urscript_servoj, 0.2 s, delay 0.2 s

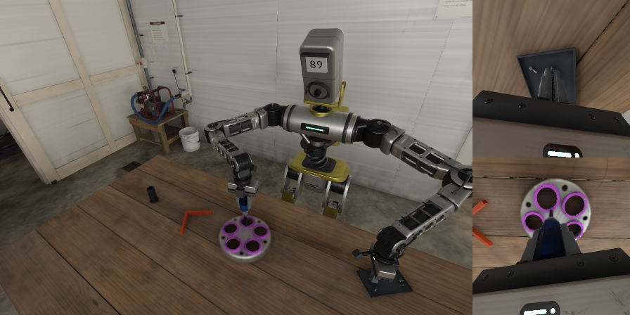R joints 82 40 -84 102 84 -92 48, 442 -155 174, 0 0 -100, -25 97 0, 34. L joints 69 67 -97 100 76 -66 145, 396 346 23, 0 0 -100, -95 -31 0, 2. Torso joints 411. Base. Camera 1021 246 854, -68 -50 -54, -55 83 -7
servoj([1.4381, 0.7006, -1.4727, 1.7870, 1.4746, -1.6034, 0.8293]) # right
rq_move(177) # right
servoj([1.2013, 1.1670, -1.6901, 1.7534, 1.3275, -1.1499, 2.5338]) # left
rq_move(251) # left
set_torso([0.411])
set_base([0.000, 0.000, 0.0000])

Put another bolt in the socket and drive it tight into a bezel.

servoj([1.4366, 0.6967, -1.4727, 1.7858, 1.4731, -1.6020, 0.8322]) # right
rq_move(201) # right
servoj([1.2322, 1.1234, -1.6073, 1.8158, 1.4506, -1.1877, 2.5283]) # left
rq_move(255) # left
set_base([0.000, 0.000, -0.0002])
